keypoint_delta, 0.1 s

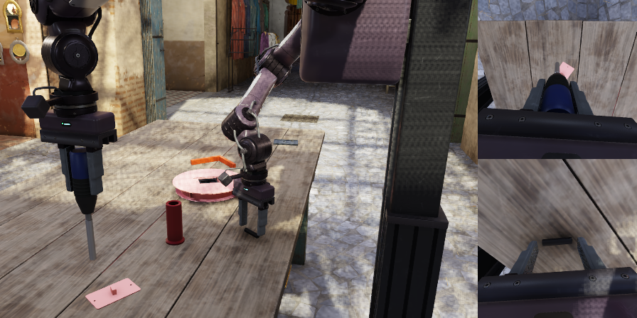R 38 486 983, -2 100 -1, -63 0 78, 62. L -252 245 640, 0 100 0, -94 0 33, 37. Base. Camera 1273, 0 30 96, 100 -1 0

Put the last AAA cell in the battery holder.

R500505499500500500500500500 L500499500534500488465500512 B500500500
